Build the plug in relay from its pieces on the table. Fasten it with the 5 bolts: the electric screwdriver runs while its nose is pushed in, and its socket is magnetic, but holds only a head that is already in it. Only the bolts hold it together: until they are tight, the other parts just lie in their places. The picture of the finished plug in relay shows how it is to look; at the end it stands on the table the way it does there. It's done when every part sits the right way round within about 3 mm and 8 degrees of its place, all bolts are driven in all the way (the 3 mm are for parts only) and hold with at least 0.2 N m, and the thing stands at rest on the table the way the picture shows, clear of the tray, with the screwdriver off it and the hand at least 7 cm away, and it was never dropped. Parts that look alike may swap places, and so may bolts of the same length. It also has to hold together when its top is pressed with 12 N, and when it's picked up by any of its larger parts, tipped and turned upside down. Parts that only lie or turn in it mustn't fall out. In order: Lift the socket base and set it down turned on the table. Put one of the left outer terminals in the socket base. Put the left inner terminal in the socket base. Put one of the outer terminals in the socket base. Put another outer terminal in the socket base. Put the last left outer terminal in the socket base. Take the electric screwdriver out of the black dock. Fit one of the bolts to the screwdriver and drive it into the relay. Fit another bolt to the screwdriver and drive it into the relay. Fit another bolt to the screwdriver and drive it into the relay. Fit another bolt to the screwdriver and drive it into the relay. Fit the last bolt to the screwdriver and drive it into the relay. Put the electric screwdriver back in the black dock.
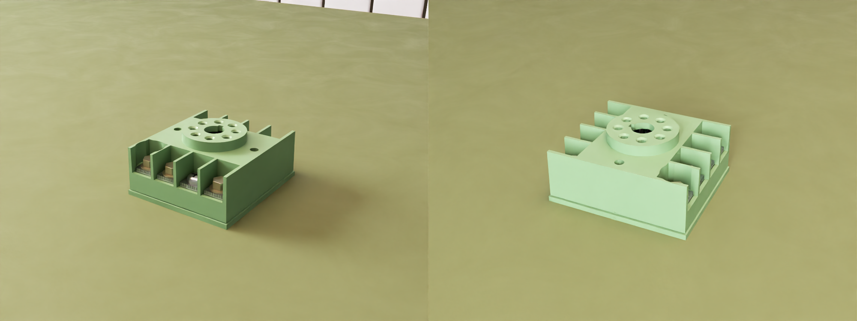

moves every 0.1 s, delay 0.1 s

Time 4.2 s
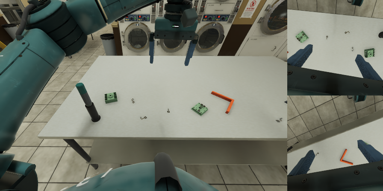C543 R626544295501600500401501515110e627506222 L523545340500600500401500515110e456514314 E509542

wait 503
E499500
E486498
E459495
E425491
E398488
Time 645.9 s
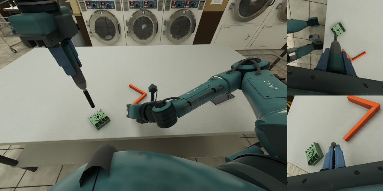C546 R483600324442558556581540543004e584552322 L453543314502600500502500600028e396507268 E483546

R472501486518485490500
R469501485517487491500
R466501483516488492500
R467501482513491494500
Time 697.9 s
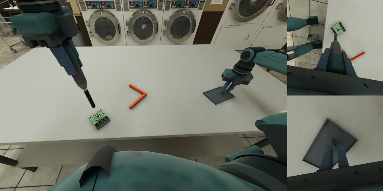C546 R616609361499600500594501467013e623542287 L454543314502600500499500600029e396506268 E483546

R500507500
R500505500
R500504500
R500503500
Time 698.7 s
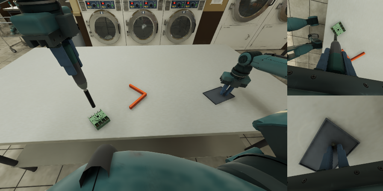C546 R616613361499600500595501468013e623543288 L454543314502600500499500600029e396506268 E483546

R500500500501499500487
hold
R501500500500500500500
hold
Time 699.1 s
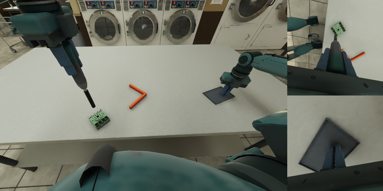C546 R616613361499600501595501469004e623542287 L454543314502600500499500600029e396506268 E483546

hold
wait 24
R500499500
R499492500
R499484500
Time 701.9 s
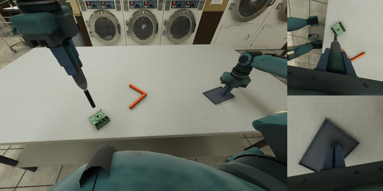C546 R616613361499600500595501468004e623542287 L454543314502600500499500600029e396506268 E483546

R499482501
R498482503
R489483506500499501500
R477483508501498502500
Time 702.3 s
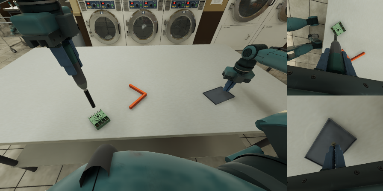C546 R615605361499600501595501469004e623542287 L454543314502600500499500600029e396506268 E483546

R465485505504496504500
R457489500506493506500
R456493495508491507500
R457496492509489508500
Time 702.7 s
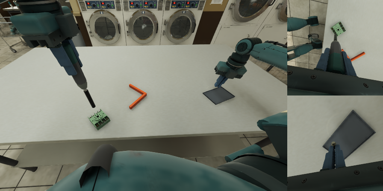C546 R599599363492599507597509477004e623541287 L454543314502600500499500600029e396506268 E483546

R459497491511488510500
R460497490512487510500
R460497491514487509500
R461498492515487509500
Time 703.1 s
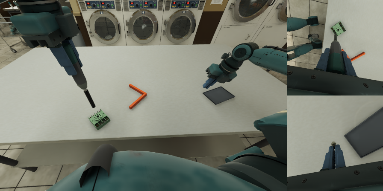C546 R581598359477595521597524498004e626540281 L454543314502600500499500600029e396506268 E483546

R461499492516486509500
R462499491516487508500
R463499490517488508500e504501487
R464499489518488507500
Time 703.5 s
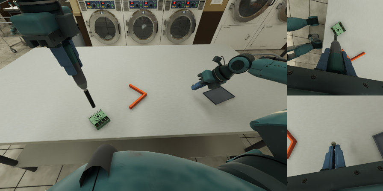C546 R566597356462586535592533521004e628539275 L454543314502600500499500600029e396506268 E483546

R465498489519488506500
R464498489519489506500
R466498490518491505500
R469498491518492505500
